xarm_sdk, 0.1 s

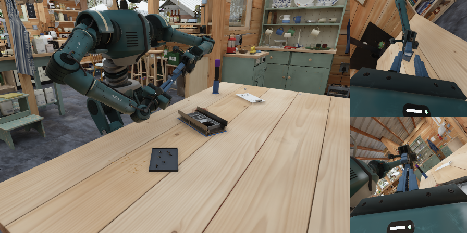R 369 -103 209, 0 93 38, 87 19 -46, 4. L 362 -53 234, 0 -93 -37, -50 32 -80, 31. Base. Camera 933 -906 436, -52 78 -36, 83 55 0
right.set_servo_cartesian([369.5, -102.6, 208.7, -51.0, -53.4, -33.1])
right.set_gripper_position(33)
left.set_servo_cartesian([362.0, -52.8, 234.0, -115.0, -27.6, -167.5])
left.set_gripper_position(239)
base.move(0.0, 0.0, 0.0)

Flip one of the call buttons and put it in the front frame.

right.set_servo_cartesian([369.4, -102.8, 208.6, -51.0, -53.4, -33.1])
right.set_gripper_position(0)
left.set_servo_cartesian([362.0, -56.4, 233.0, -115.0, -27.6, -167.5])
left.set_gripper_position(208)
